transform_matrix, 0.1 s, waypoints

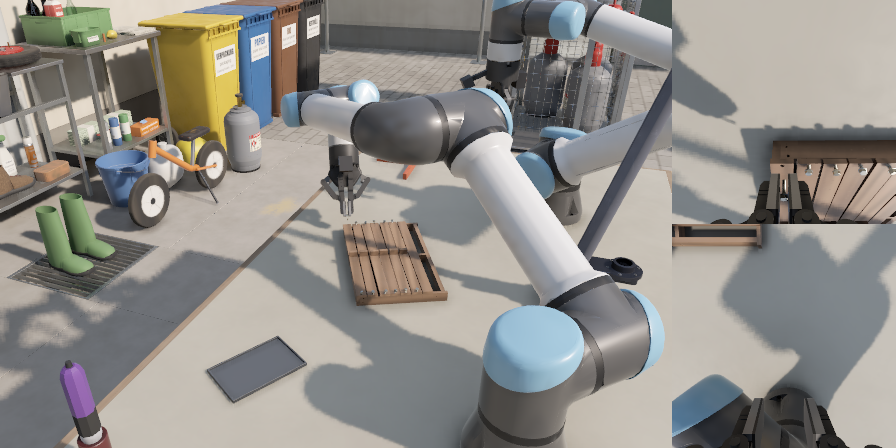R 219 -331 1023, -1 0 -100, 45 -89 0, 30. L 537 -140 828, -23 45 -86, -90 -44 0, 5. Camera 72 1046 1454, 34 -82 -47, -93 -38 -2
right matrix: 0.895 0.446 -0.007 0.219 0.446 -0.895 0.002 -0.331 -0.005 -0.005 -1.000 1.023; gripper: 0.030
left matrix: 0.381 -0.896 -0.227 0.537 -0.775 -0.444 0.450 -0.140 -0.504 0.005 -0.864 0.828; gripper: 0.005

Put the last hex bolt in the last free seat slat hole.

right matrix: 0.899 0.437 0.005 0.219 0.437 -0.899 0.003 -0.331 0.006 -0.001 -1.000 1.023
left matrix: 0.381 -0.896 -0.226 0.538 -0.777 -0.443 0.447 -0.140 -0.501 0.006 -0.866 0.824; gripper: 0.000
